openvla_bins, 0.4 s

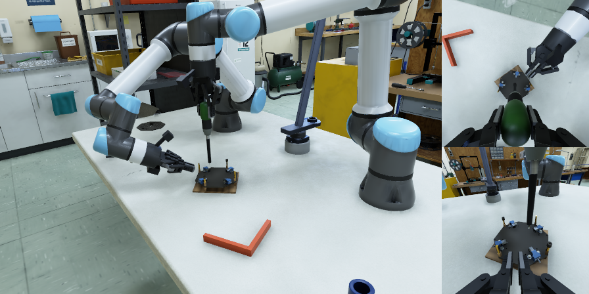R -113 64 1075, 88 30 36, 23 41 -88, 8. L -46 -116 987, 4 92 39, -74 -24 63, 36. Camera 1295, -5 -92 -38

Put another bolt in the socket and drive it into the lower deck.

161 140 139 128 127 128 27 172 145 122 126 107 121 79
